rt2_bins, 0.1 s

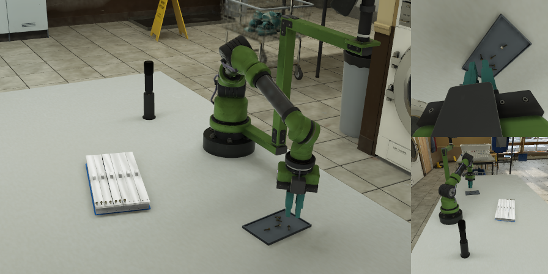R 132 498 820, -4 -9 -100, 80 -60 2, 12. Camera 950 1445 1538, -47 -79 -40, -87 50 3

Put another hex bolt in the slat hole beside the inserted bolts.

0 127 125 123 128 128 128 222
